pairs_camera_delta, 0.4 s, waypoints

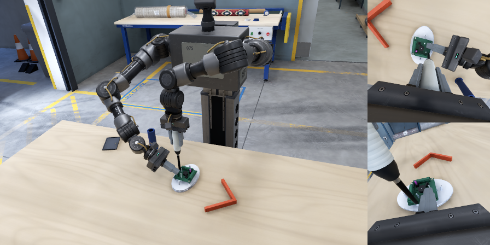R -33 214 1217, 83 54 -12, -43 50 -75, 0. L -30 84 1180, 7 85 52, -90 -16 40, 30. Base. Camera 865, -7 -85 -52

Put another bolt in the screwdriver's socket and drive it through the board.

R: position x=-1 y=+4 z=+3 rotation rx=+0.6 ry=-0.2 rz=+0.4 | L: position x=+0 y=+4 z=+3 rotation rx=+0.5 ry=+0.3 rz=+0.0 grip=-10 | base forward=+0 left=+0 turn_left=+0.0
